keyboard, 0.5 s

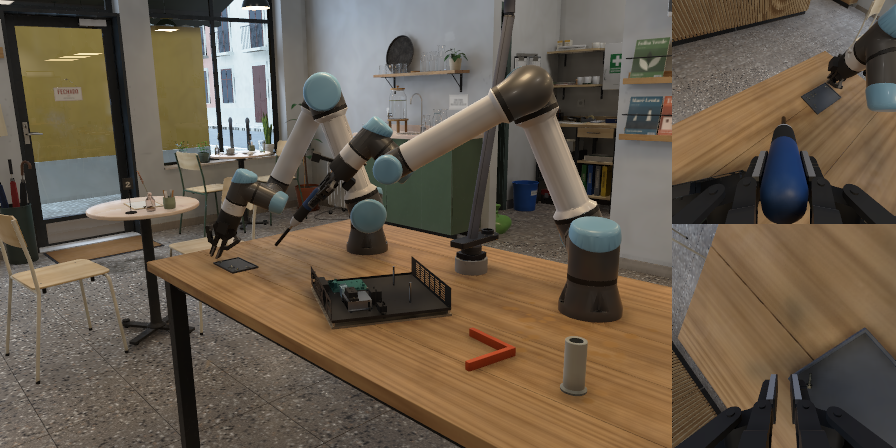R -426 521 1929, -42 90 5, 90 43 -11, 13. L -70 309 1693, -68 72 12, 3 -14 99, 32. Camera 567, -1 22 97, 100 3 0

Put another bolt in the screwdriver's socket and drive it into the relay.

R> d1 f8 e2 L> x32
